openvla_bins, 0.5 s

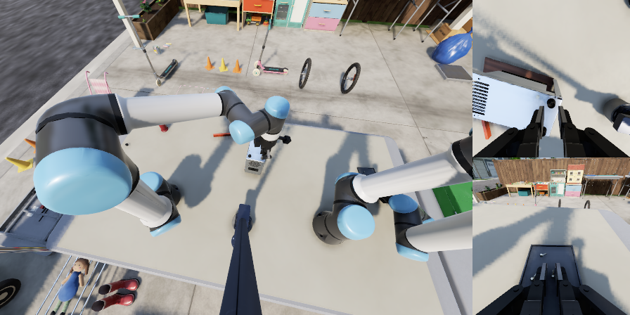R 760 123 865, 2 -54 84, 100 2 -1, 12. L 127 -19 731, 0 49 87, 8 87 -49, 22. Camera 846, 0 -49 -87

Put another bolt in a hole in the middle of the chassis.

127 130 133 128 128 128 37 128 128 128 128 128 128 65
